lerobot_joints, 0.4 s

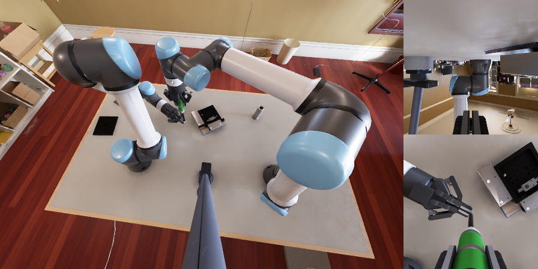R joints 55 19 77 96 91 55, 319 169 289, 2 0 -100, 0 -100 0, 31. L joints -16 21 129 71 47 7, 330 188 89, -49 -86 -13, 87 -50 1, 2. Camera -100 7 842, 42 5 -91, 12 -99 0
{"right_j1.pos": 54.6, "right_j2.pos": 18.9, "right_j3.pos": 76.6, "right_j4.pos": 96.1, "right_j5.pos": 91.0, "right_j6.pos": 54.7, "right_grip.pos": 36, "left_j1.pos": -16.3, "left_j2.pos": 21.3, "left_j3.pos": 129.0, "left_j4.pos": 70.7, "left_j5.pos": 46.7, "left_j6.pos": 7.0, "left_grip.pos": 2}

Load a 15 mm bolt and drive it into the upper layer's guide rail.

{"right_j1.pos": 54.6, "right_j2.pos": 18.8, "right_j3.pos": 77.4, "right_j4.pos": 96.8, "right_j5.pos": 91.0, "right_j6.pos": 54.7, "right_grip.pos": 0, "left_j1.pos": -16.3, "left_j2.pos": 21.3, "left_j3.pos": 129.0, "left_j4.pos": 70.7, "left_j5.pos": 46.7, "left_j6.pos": 7.0, "left_grip.pos": 2}
